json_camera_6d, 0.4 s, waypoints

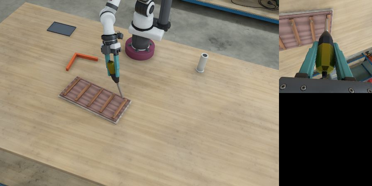R -115 -86 1201, 7 92 39, 83 16 -54, 33. Camera 1781, 9 -66 -75
{"arm": {"position": [-0.115, -0.086, 1.201], "rotation": [0.555, -0.359, 0.750, 0.829, 0.162, -0.536], "gripper": 0.033}}

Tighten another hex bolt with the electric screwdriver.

{"arm": {"position": [-0.124, -0.095, 1.184], "rotation": [0.482, -0.385, 0.787, 0.860, 0.380, -0.341], "gripper": 0.023}}
